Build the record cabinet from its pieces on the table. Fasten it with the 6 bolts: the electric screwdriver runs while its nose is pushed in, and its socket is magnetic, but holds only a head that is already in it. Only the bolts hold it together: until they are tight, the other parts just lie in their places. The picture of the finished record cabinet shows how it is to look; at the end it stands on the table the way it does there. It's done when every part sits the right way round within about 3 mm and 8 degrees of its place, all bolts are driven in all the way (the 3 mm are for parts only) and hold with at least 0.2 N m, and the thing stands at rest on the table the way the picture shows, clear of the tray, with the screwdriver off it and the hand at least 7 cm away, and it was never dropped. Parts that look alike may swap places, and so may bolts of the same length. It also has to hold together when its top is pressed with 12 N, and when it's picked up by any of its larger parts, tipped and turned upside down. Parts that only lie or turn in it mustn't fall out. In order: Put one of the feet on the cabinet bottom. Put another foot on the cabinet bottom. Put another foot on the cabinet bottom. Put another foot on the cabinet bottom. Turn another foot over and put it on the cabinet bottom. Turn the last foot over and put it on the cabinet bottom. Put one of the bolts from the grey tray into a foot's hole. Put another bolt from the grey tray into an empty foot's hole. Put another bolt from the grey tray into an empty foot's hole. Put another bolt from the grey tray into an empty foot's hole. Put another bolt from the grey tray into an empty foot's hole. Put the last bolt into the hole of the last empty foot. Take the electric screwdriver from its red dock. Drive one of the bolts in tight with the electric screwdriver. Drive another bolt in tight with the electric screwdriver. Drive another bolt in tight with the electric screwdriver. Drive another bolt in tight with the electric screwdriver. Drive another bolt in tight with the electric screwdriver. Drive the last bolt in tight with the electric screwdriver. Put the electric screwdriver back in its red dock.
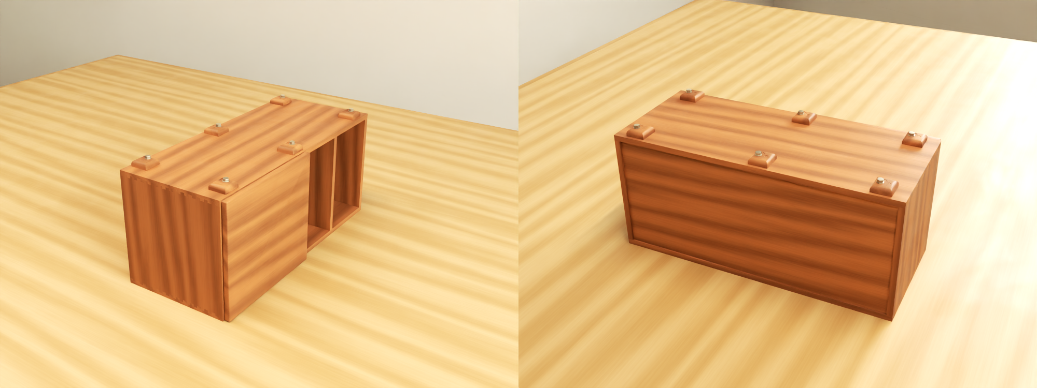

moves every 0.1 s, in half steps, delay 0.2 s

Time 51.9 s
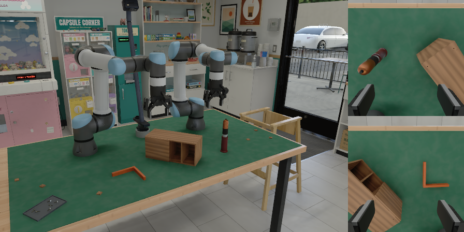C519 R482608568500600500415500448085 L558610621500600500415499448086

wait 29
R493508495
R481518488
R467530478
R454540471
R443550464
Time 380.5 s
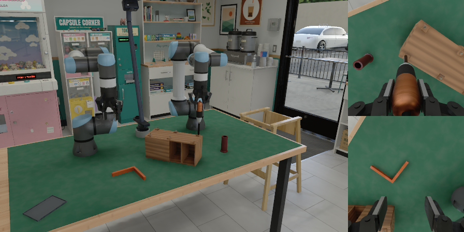C519 R424609565500600500405500532055 L537612619500600500402499480034

L500508500
hold
hold
L500508500
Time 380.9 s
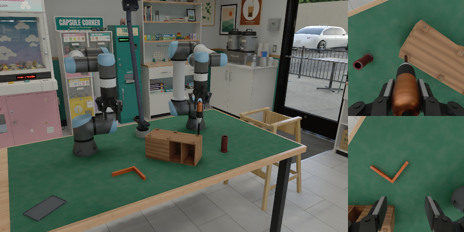C519 R424609565500600500405500532055 L537612619500600500402499480034

hold
L500508500
hold
hold
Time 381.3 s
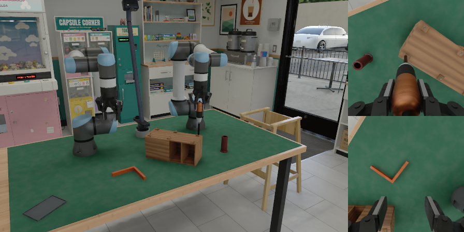C519 R424609565500600500405500532055 L537612619499600500402499480034

L500508500
hold
hold
hold
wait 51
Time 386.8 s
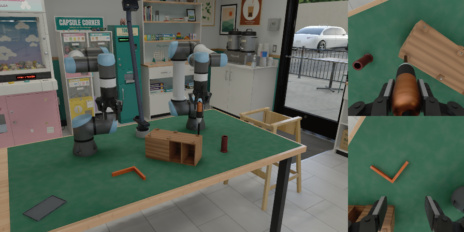C519 R424609565500600500405500532055 L537612619499600500402499480034

hold
hold
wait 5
L500506500500498500500
L500500500500494500500
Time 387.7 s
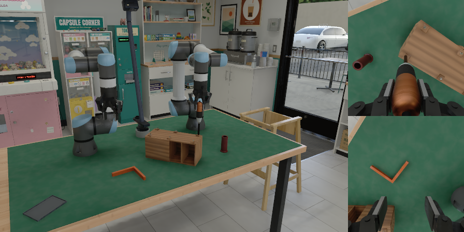C519 R424609565500600500405500532055 L537612619499600500402499480034

L500490500500492500500
L502482499
L498472492
L492458474
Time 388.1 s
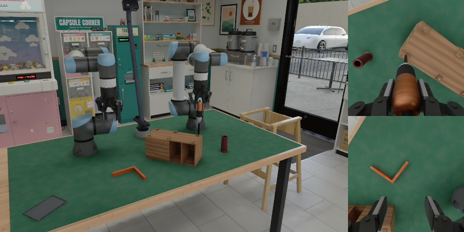C519 R424609565500600500405500532055 L537611619499600500403499476034

L485458453500502500500
L478466432500504500500
L472476419500504500500
L476488422500504500500
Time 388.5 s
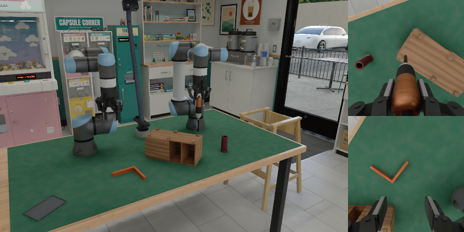C519 R424609565500600500405500532055 L535603612500600500403499477034

L480502433
L484512447498502501500
L487520466
L493520483
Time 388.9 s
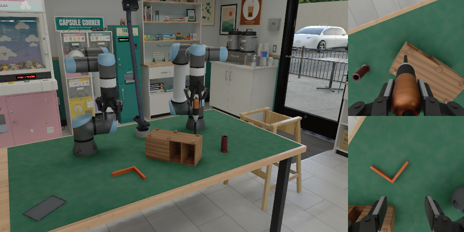C519 R424609565500600500405500532055 L530602597500600500402500479034

L498516497
hold
hold
hold
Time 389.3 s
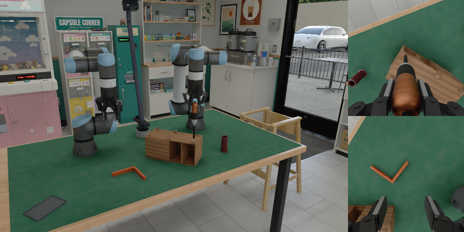C519 R424609565500600500405500532055 L528606593500600500402499480034

hold
L500498500
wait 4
L499502503
L498504505
L499506507
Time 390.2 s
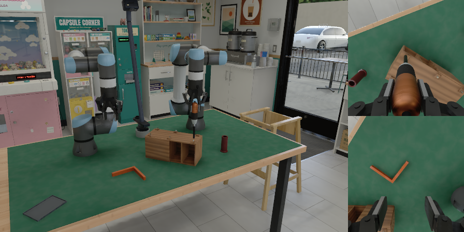C519 R424609565500600500405500532055 L528606593500600500402499480034

L499506507
L498506505
L498504505
L499504503
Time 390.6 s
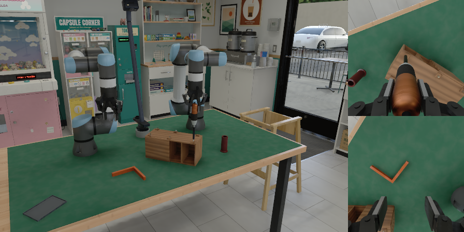C519 R424609565500600500405500532055 L528608595499600500402499480034

hold
L500502500
L500502500
L500502500
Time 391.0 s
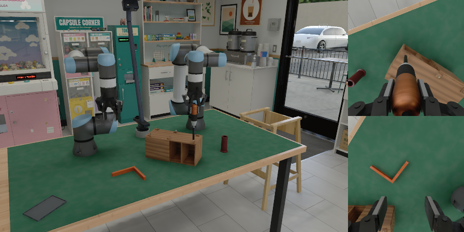C519 R424609565500600500405500532055 L528609595500600500402499480034

L500502500
hold
L500498500
hold
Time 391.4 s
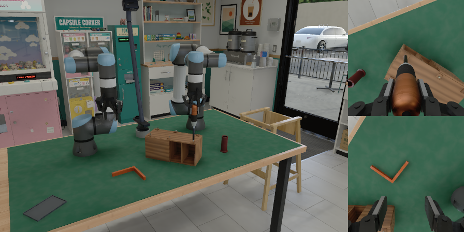C519 R424609565500600500405500532055 L528609595499600500402499480034

hold
hold
hold
hold
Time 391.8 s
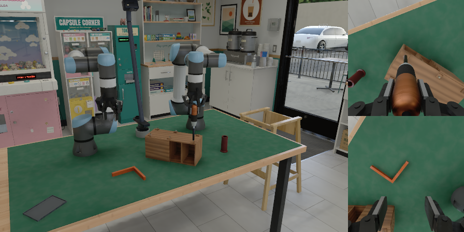C519 R424609565500600500405500532055 L528609595499600500402499480034

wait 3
L500500500
L498502501
L498504501
L500506500
hold
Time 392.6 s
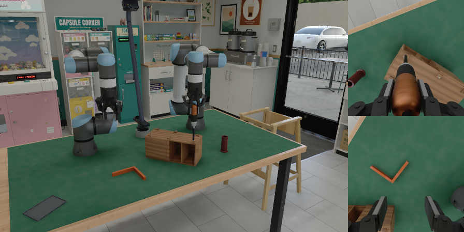C519 R424609565500600500405500532055 L528609595500600499402500480034

L500506500
L500506500
hold
L500506500
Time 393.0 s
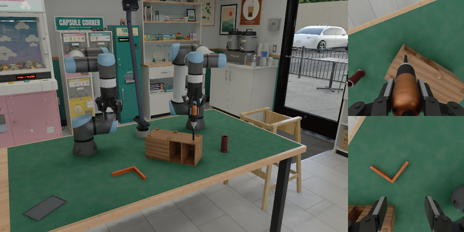C519 R424609565500600500405500532055 L528610595500600499402500480034

L500508500
hold
hold
hold
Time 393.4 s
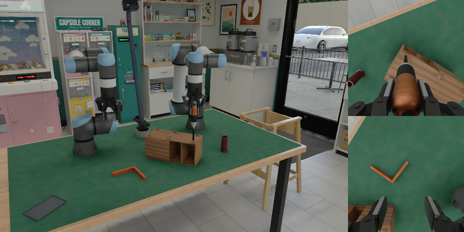C519 R424609565500600500405500532055 L528610595499600499402499480034

hold
L502508499
hold
hold
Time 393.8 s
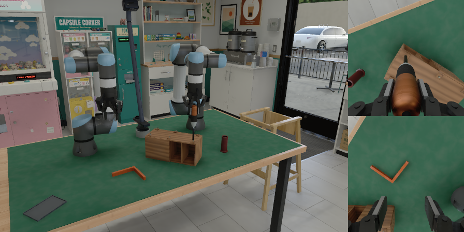C519 R424609565500600500405500532055 L528610595500600500402499480034

L500506500
hold
hold
L500508500
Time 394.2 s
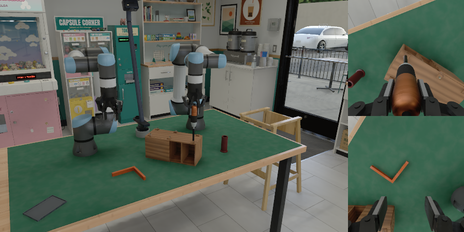C519 R424609565500600500405500532055 L528610595500600500402499480034

hold
hold
hold
L500508500
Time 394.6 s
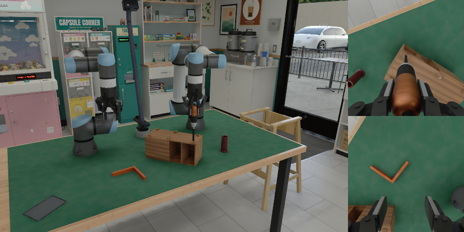C519 R424609565500600500405500532055 L528611595500600500402500480034

hold
hold
hold
hold
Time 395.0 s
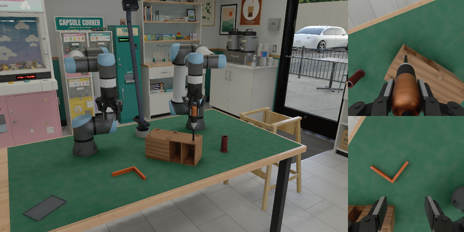C519 R424609565500600500405500532055 L528611595500600500402500480034

L500508500
hold
hold
L500508500
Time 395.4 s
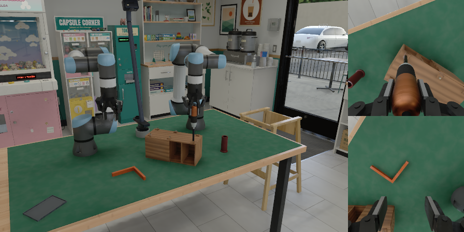C519 R424609565500600500405500532055 L528611595500600500402500480034

hold
hold
hold
L502508499
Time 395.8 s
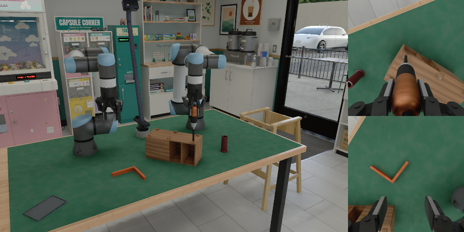C519 R424609565500600500405500532055 L528611595500600500402500480034

hold
hold
L500508500
hold
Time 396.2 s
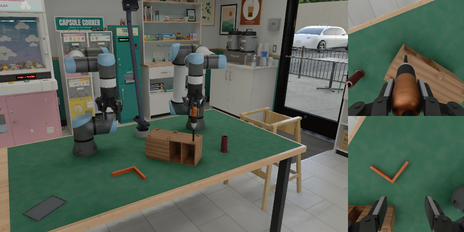C519 R424609565500600500405500532055 L528611595499600500402499480034

hold
L500508500
hold
hold
